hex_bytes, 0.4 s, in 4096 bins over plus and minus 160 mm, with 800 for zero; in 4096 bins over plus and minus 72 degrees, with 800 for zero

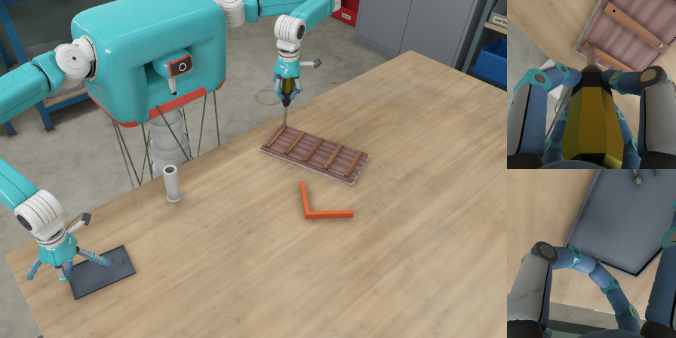R -440 878 591, 0 100 0, 21 0 -98, 0, tips 0 -5 111, 91 0 114, 0 6 111, -87 0 116. L 103 750 1161, 0 100 -1, 72 -1 -70, 26, tips 0 21 120, 21 0 121, 0 -18 120, -19 0 120. Base. Camera 903, 0 68 73, 100 0 0

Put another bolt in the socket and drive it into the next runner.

8027F77E3800800800FFF8008008008008008008008008007EA8007EC800800800800800800E878008008008008008008008007F48008007F3800800800
